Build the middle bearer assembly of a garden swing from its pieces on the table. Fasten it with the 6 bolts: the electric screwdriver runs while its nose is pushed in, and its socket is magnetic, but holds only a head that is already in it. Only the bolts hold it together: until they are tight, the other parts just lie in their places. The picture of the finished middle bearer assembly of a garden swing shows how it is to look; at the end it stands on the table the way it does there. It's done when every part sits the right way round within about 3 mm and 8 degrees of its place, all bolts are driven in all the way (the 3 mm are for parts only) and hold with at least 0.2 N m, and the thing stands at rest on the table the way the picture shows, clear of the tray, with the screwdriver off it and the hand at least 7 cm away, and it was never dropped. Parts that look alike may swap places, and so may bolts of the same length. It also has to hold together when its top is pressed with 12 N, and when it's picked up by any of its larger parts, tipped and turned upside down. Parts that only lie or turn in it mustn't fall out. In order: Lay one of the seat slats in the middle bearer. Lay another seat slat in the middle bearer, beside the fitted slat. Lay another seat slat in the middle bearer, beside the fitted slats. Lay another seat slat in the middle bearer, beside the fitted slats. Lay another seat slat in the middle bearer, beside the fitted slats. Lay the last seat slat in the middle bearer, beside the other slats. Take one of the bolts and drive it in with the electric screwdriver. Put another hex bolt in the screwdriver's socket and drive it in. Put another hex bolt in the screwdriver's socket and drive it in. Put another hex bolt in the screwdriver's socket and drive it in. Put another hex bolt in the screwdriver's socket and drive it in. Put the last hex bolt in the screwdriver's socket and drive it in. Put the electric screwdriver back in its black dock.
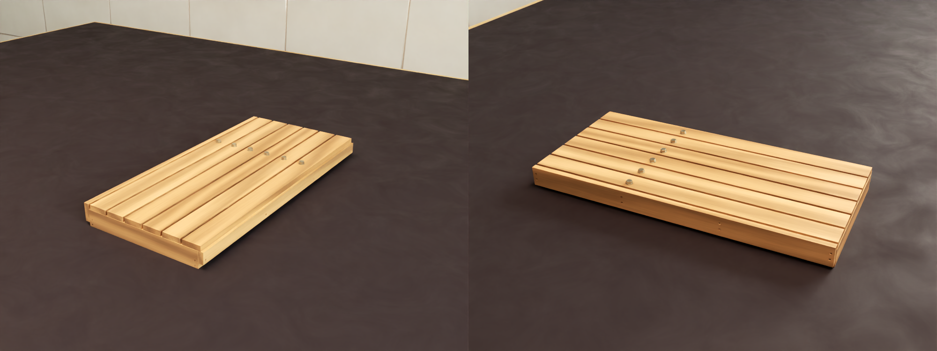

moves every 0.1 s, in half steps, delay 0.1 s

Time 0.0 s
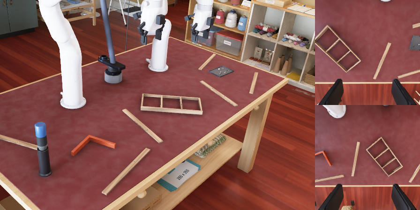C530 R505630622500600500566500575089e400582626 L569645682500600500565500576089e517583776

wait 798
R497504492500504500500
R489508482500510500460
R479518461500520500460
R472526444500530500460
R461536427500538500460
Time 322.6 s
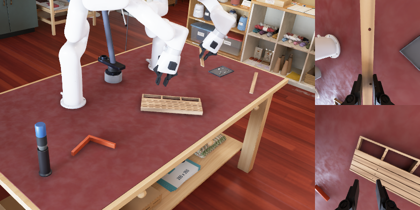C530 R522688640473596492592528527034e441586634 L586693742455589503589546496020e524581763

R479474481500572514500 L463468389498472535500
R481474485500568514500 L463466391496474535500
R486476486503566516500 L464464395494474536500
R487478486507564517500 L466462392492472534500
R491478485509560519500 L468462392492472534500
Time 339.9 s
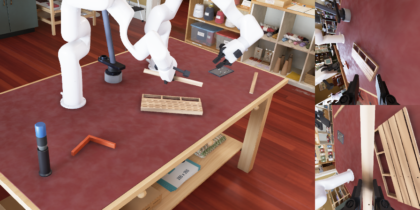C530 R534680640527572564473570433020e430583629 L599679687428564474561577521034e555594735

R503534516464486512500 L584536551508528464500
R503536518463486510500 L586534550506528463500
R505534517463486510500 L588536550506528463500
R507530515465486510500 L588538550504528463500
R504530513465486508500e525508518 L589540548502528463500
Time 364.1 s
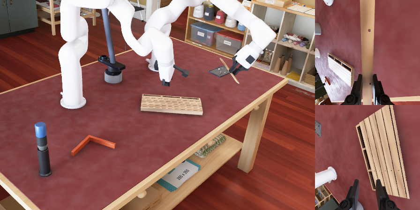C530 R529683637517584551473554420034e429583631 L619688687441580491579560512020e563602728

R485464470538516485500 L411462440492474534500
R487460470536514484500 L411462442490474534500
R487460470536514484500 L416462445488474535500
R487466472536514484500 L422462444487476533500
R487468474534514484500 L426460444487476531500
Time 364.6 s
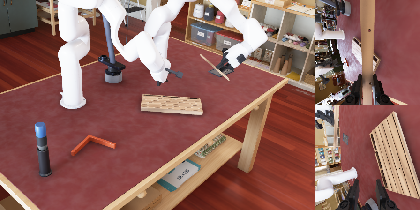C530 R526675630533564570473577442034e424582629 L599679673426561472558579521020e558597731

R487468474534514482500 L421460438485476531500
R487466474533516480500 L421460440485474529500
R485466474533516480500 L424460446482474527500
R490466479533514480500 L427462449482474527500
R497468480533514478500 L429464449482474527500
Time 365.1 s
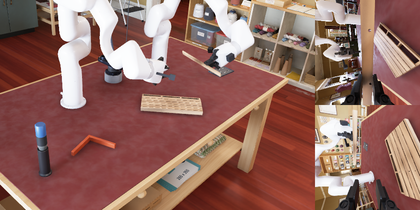C530 R523665623553532578482595473034e422582627 L578668657422534448529594519020e550591735

R505470491531514479500 L424464444480476526500
R512472502531514477500 L419466443478476524500
R524476520523510480500 L421470440479478522500
R532486535516508487500 L419476439483478519500
R533488539 L430482443486484514500
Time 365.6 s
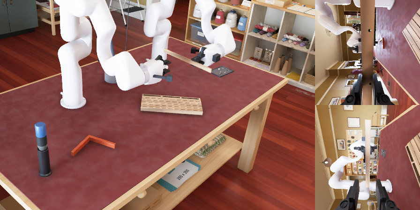C530 R526658623565503576498600498034e425583624 L559659643429508430506600505020e541586740

R525498530504502499500 L441490451491488510500
R515500516 L463498462
L471500470498498500500
L485502482
L495500493
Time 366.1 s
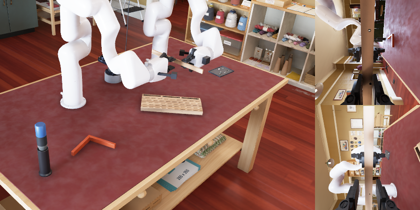C530 R531657628566500575500600500034e426583625 L547657632434500425500600500020e537585739

R500500502
hold
hold
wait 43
R503502506
R506502513500500498500
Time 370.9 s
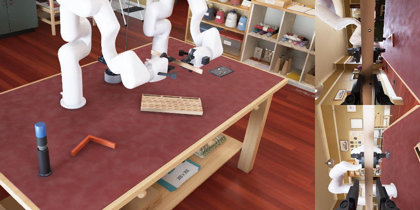C530 R531657629566500575500600500034e426583625 L547657632434500425501600500020e537585739

R510504525
R511504527500498498500
R511504527
R511502514
hold
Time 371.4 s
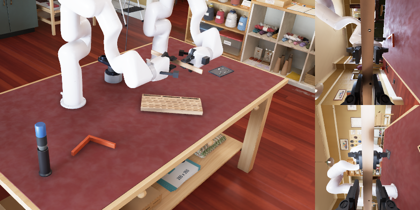C530 R533658634565499576501600500034e428583626 L547657632434500425501600500020e537585739

hold
R500500500500502500482
hold
hold
hold
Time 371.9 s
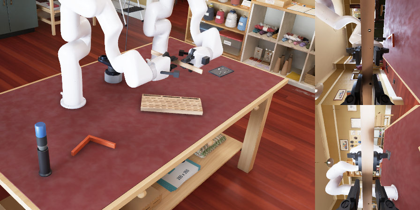C530 R534658635566500575501600500027e428583626 L547657632434500425501600500020e537585739

hold
hold
R500500500500500500495
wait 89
L500500500500500500515
L500500500500500500514
hold
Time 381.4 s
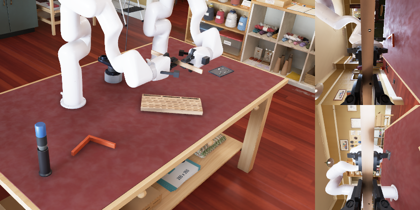C530 R534658635566499575501600500020e427583626 L547657632434500425501600500020e537585739

hold
hold
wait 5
L505500503
L512500512
R497500496500498500500 L529500530500500500476
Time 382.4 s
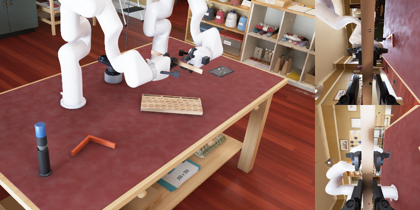C530 R534658635566500575501600500020e428583626 L547657632434500425501600500034e537585739

R492502489498498502500 L543498550
R487508484493496505500 L555500562504504497500
R488516492486492511500 L554504566509512492500
R492526501479488518500 L551508562514520486500
R498532512473486521500 L542512556517526481500
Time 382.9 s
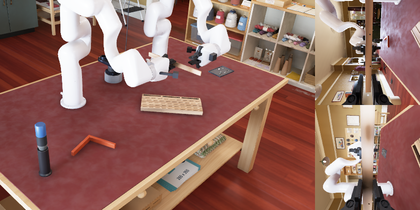C530 R532660633562508578496600493020e427583626 L559658646431506428504600504012e539585742

R501534516471486521500 L526514544518530477500
R503536520467486522500 L525514540518530475500
R503536520467486522500 L522512537518530475500
R506536523467484522500 L522516537518530475500
R506538523467486520500 L522518537516530473500
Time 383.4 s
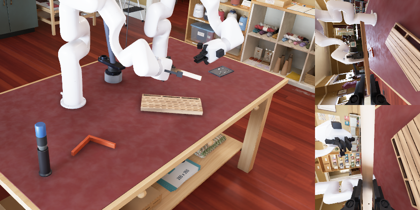C530 R532669637548539579481592467020e426582628 L565661657420530448526595515010e542586741

R506536521466486518500 L520520535513532471500
R504536522465486518500 L518518535511532470500
R505534519464484516500 L520516535509532470500
R506534521464484516500 L522516535509532470500
R506534521464486514500 L522516537507532468500
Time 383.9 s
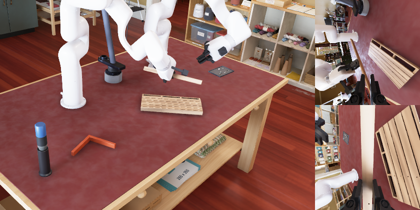C530 R533678642530567568474574438020e428583630 L571666667420554474553584514010e543587739

R506534521464486514500 L523516539507534468500
R505536519464484512500 L527516540505536469500
R507536517464484512500 L527518542501538469500
R506536521461484511500 L528518544499538470500
R508534521461486511500 L528516548497540470500
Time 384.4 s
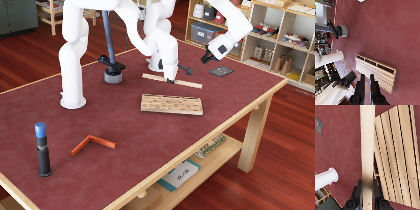C530 R535688647513588546477548415020e434584632 L577671677434575498575566497010e542587739

R505536519461486509500 L531518552495542470500
R507538519461484509500 L536520557493546469500
R507538519461484507500 L536522557491548471500
R509540517460484505500 L534522559489550473500
R506546521460484505500e536518532 L539522562487552474500
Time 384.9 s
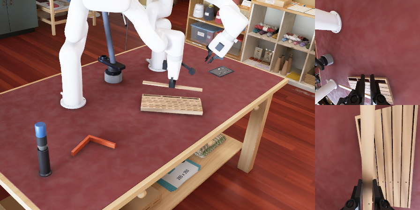C530 R537697652502599515487515402020e441587635 L586675691456589514581545463010e536584744

R506548521462486504500 L544522566484556474500
R505548519468488501500 L546528567482560477500
R504544512476492500500 L548532571481564481500
R501536506488494500500 L551532575481568485500
R500524500 L554532580480572487500
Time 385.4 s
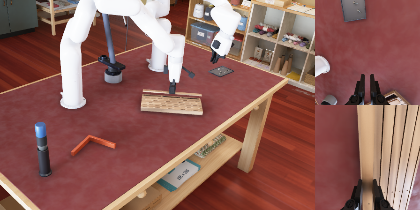C530 R538708657500599488497488401020e450592643 L597682708482597516557523421010e528581754

R499512496 L555538586480576491500
L554542594481580495500
L548536593483580497500
L548532595486580498500
L552534593490582500500
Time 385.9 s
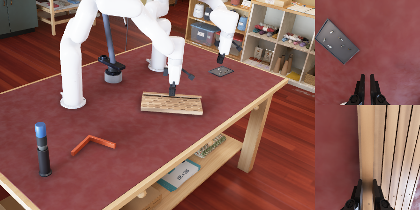C530 R538710657500599488498488401020e452593643 L610691731494600507494507400010e526581761

L555536588492582501500
L559536587494582501500
L559538587496580501500
L557542588498580500500
L547544577500568500500
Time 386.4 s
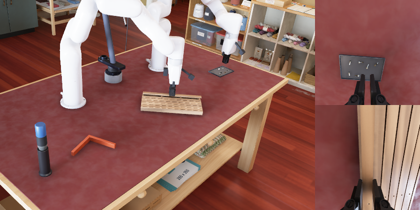C530 R538710657500599488498488401020e452593643 L625701754496600504429500430010e536583756

L535548561500550500500
L522548535500532500500e546520474
L511540518500516500500
L505522503
L500510500
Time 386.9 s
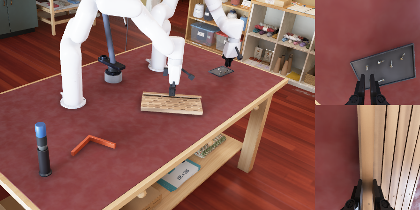C530 R538710657500599488498488401020e452593643 L631711765497600505410499457010e550587749

hold
hold
hold
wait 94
R500502502 L500506502
R499508504 L501518504500502498500
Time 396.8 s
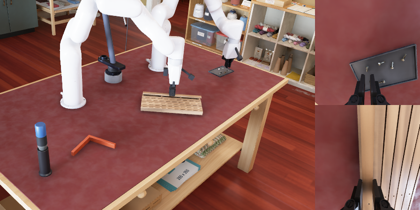C530 R538710657500599488498488401020e452593643 L631712765497600505410500456010e550588749

R499514504 L501528506500504498500
R498514502 L500526502
R500510500 L500520502500502500500
L500512500
R500502498500500500514 L500508500
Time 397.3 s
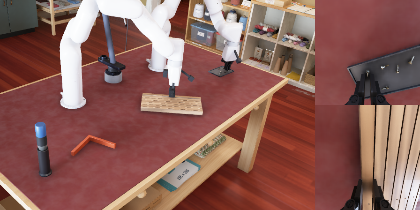C530 R538713657500599488498488401020e453594644 L631717766498600505409500458010e554590748

R500500498500500500510 L500504500
L500504500
R500500500
hold
L500504500500500500495
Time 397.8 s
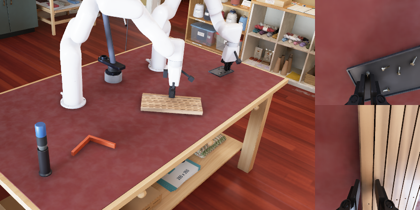C530 R538713657499599488498488401031e453594644 L631718766498600505409500459010e554590748

L500504500500500500495
L500504500500500500495
L500504502500500500495
hold
hold
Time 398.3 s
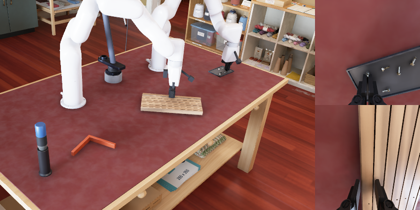C530 R538713657500599488498488401030e453594644 L632718766498600504409500459002e555590748

hold
hold
hold
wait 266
R500500500500500500477
R498494500
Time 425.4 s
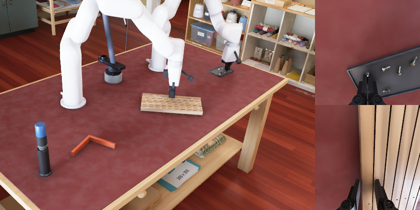C530 R538713657500599488498488401030e453594644 L632718766498600504409500459002e555590748

R494486501502500500500
R482486501506500499500
R465494498510500500500
R453502498512500500500
R453500500512500500500
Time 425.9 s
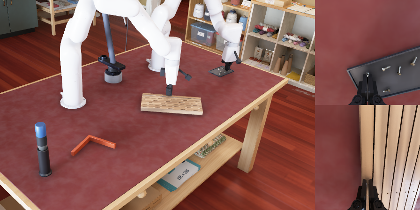C530 R534711657500600491498491400004e449591642 L632718766498600504409500459002e555590748

R458500503512500500500
R467500499510500500500
R480504499
R488506502504500499500
R496510501
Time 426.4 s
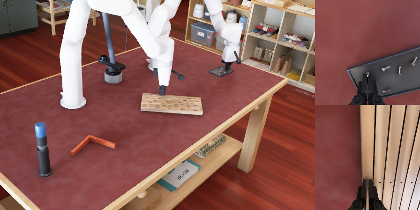C530 R525712657500600500498500400004e443588639 L632718766498600504409500459002e555590748

R500510498
hold
R498506498
R495504497
R495504497498500500497
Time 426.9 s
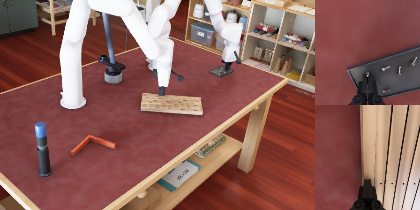C530 R524713657501600501498501400000e443588639 L632718766498600504409500459002e555590748

R495504497
R496504501
R496504499500500502507
hold
R498500498500500500503
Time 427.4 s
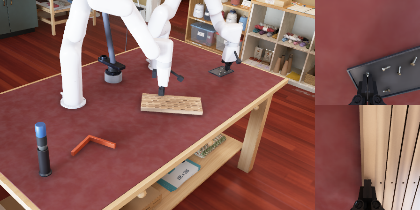C530 R524713657500600501498501400000e443588639 L632718766498600504409500459002e555590748

R498494498
R498490498
R500486502
R500488502
hold
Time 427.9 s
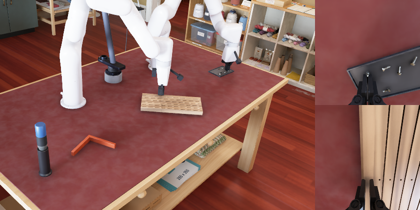C530 R523711657500600501498501400008e442587639 L632718766498600504409500459002e555590748

hold
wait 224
R504500497
R508502497500500500503
R510504496500500500503
R508506497500500502503
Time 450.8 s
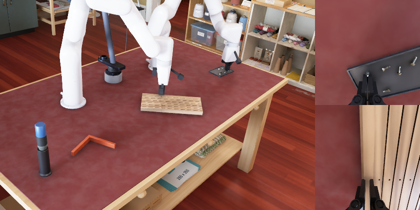C530 R524710656501600501498501400008e442587639 L632718766498600504409500459002e555590748

R506508497500500502497
R504510497
R500510500
R498508500
R498506500
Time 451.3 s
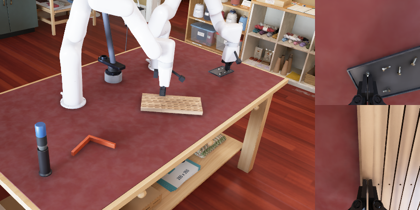C530 R525712656500600501498501400003e444588639 L632718766498600504409500459002e555590748

hold
R498504500
R498504502
hold
R499504504
